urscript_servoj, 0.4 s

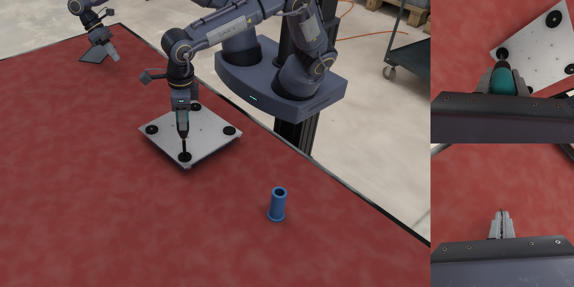R joints 21 50 -26 59 23 95 -4, 474 -399 75, -22 59 -78, 65 68 33, 2. L joints -11 39 -4 70 -18 75 -22, 563 183 180, 0 0 -100, -58 -81 0, 35. Torso joints 431. Base. Camera 1029 912 872, -46 -58 -67, -79 62 0
servoj([0.3581, 0.8643, -0.4541, 1.0368, 0.4051, 1.6631, -0.0626]) # right
rq_move(251) # right
servoj([-0.1969, 0.6737, -0.0688, 1.2240, -0.3180, 1.3031, -0.3886]) # left
rq_move(174) # left
set_torso([0.431])
set_base([0.000, 0.000, 0.0000])

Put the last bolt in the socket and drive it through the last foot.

servoj([0.2604, 0.8712, -0.4112, 1.1748, 0.5258, 1.6692, 0.1552]) # right
rq_move(255) # right
servoj([-0.1956, 0.6770, -0.0694, 1.2278, -0.3187, 1.2979, -0.3886]) # left
rq_move(252) # left
set_torso([0.430])
